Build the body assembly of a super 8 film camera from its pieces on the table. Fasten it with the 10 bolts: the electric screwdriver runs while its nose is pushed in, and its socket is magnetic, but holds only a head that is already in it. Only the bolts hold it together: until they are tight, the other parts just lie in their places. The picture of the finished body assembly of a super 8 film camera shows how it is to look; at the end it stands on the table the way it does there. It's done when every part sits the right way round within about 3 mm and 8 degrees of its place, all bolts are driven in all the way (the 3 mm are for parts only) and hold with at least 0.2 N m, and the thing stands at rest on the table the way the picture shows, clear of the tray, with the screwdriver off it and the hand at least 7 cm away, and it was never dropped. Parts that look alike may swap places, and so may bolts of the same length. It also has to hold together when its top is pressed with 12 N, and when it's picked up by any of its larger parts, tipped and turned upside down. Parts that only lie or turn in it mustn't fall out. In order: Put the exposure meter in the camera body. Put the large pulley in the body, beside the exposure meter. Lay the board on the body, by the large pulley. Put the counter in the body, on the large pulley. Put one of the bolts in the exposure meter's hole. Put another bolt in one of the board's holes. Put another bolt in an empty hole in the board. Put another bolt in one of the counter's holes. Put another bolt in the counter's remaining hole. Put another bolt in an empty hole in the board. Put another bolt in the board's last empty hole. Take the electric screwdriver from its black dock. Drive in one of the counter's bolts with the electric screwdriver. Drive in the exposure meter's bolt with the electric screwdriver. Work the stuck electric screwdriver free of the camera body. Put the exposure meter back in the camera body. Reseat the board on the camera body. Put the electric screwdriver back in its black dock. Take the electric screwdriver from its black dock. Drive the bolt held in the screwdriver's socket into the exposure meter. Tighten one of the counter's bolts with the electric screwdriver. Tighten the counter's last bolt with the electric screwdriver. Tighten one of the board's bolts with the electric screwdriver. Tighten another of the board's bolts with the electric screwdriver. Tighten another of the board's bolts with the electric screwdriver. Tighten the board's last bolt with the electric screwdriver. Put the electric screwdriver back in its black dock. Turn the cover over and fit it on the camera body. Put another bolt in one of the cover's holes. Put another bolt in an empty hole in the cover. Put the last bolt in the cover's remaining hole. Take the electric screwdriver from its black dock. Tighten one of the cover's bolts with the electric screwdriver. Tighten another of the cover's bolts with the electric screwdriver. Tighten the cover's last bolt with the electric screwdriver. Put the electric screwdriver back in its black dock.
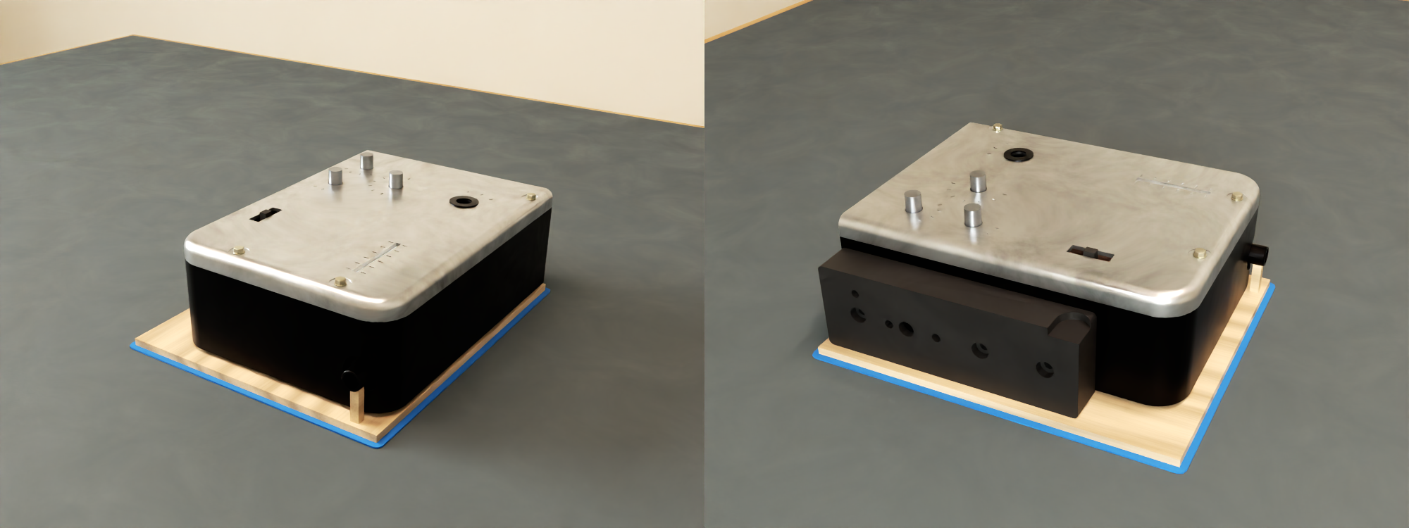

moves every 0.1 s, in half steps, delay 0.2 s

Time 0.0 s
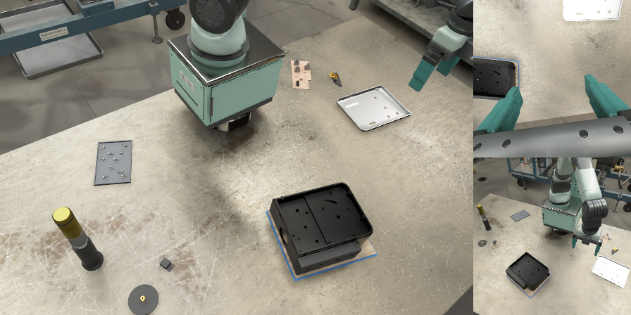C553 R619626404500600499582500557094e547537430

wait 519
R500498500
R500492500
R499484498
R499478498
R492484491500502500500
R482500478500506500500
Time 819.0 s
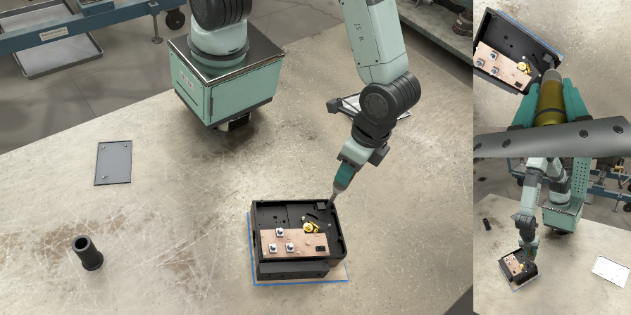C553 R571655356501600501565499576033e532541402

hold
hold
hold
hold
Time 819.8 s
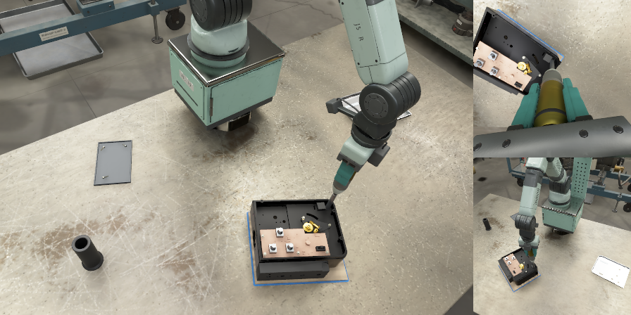C553 R571655356501600501565499576033e532541402

hold
hold
hold
hold
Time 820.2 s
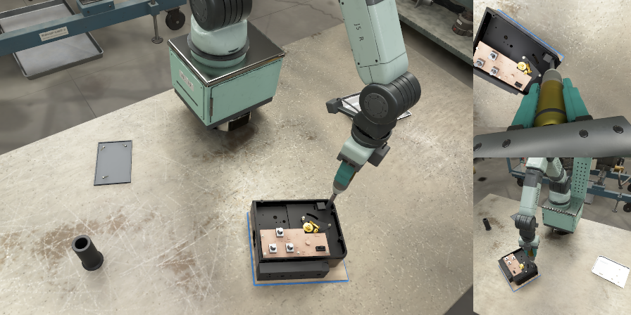C553 R571655356501600501565499576033e532541402

hold
hold
hold
hold
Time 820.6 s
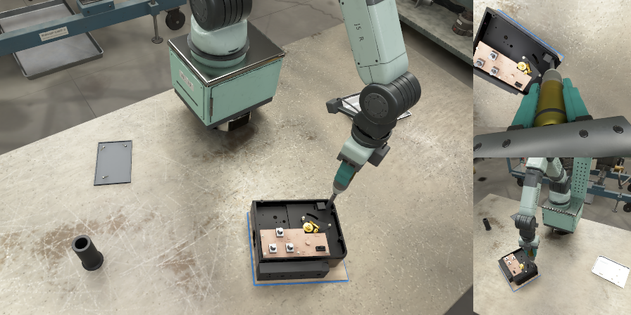C553 R571655356501600501565499576033e532541402

hold
hold
hold
hold
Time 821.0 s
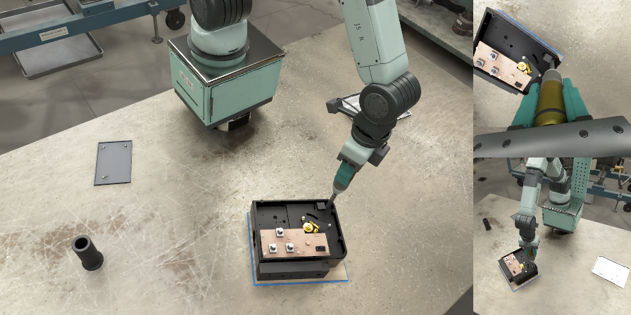C553 R571655356501600501565499576033e532541402

hold
hold
hold
hold
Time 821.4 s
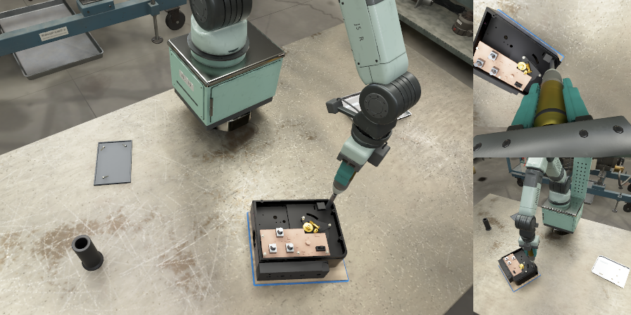C553 R571655356501600501565499576033e532541402

hold
hold
hold
hold
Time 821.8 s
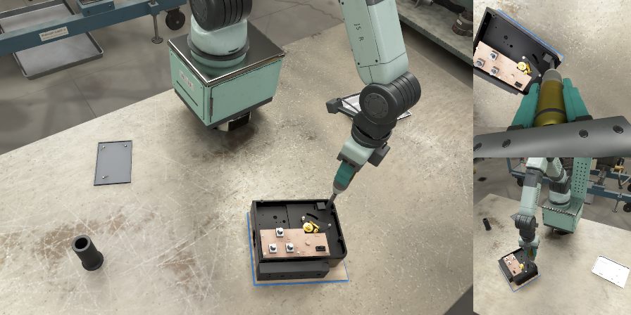C553 R571655356501600501565499576033e532541402

hold
hold
hold
hold
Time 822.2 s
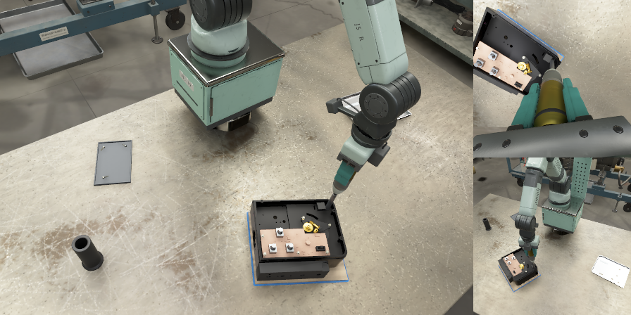C553 R571655356501600501565499576033e532541402

hold
hold
R501500502500500500500
R500500500502500499500
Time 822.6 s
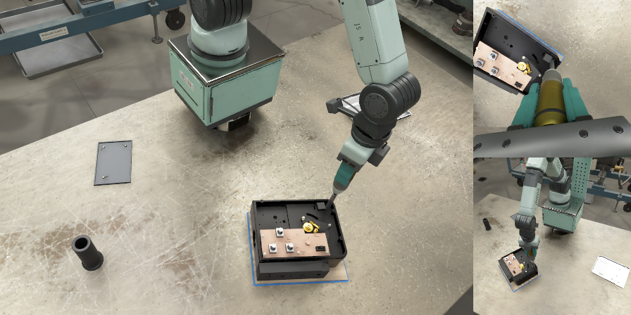C553 R571655356501600501565499576033e532541402

R500500500503500498500
R500500500
R498500501501500497500
hold
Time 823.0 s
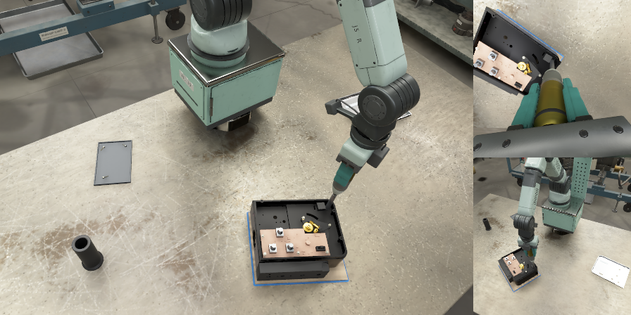C553 R571655356502600502565497576033e531542401

R501500502502500499500
hold
hold
hold
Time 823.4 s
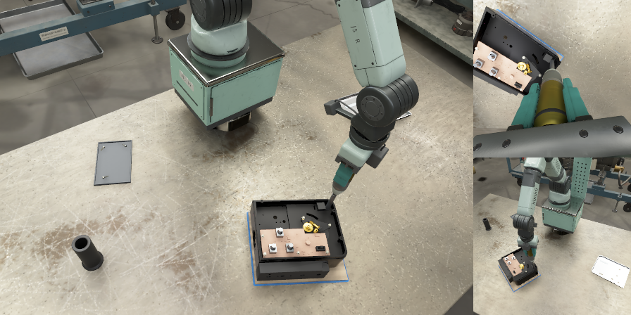C553 R570655356503600502565496576033e531542401

hold
hold
hold
hold
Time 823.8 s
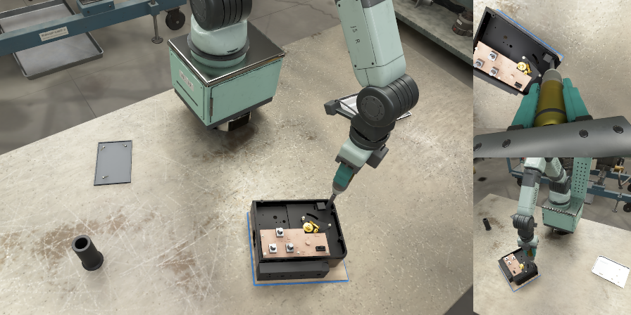C553 R570655356503600502565496576033e531542401

hold
hold
hold
hold
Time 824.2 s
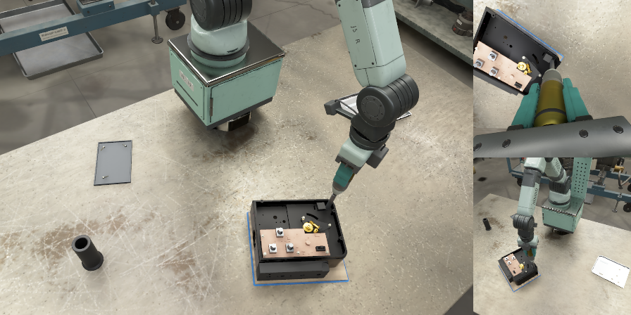C553 R570655356503600502565496576033e531542401

hold
hold
hold
hold
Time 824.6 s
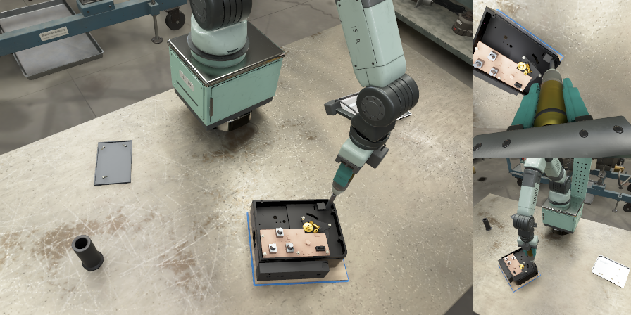C553 R570655356503600502565496576033e531542401

hold
hold
hold
hold
